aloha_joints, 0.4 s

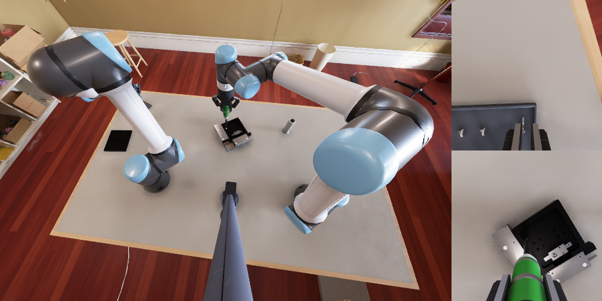R joints 41 15 90 106 91 41, 421 69 230, 2 0 -100, 0 -100 0, 31. L joints -43 24 109 135 84 24, 587 697 56, 12 -4 -99, 91 -39 12, 8. Camera -100 7 842, 42 5 -91, 12 -99 0
[-0.755, 0.411, 1.895, 2.357, 1.461, 0.417, 0.09, 0.720, 0.270, 1.570, 1.851, 1.589, 0.723, 0.36]

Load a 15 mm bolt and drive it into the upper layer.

[-0.755, 0.411, 1.895, 2.357, 1.461, 0.417, 0.11, 0.719, 0.273, 1.585, 1.870, 1.588, 0.721, 0.00]
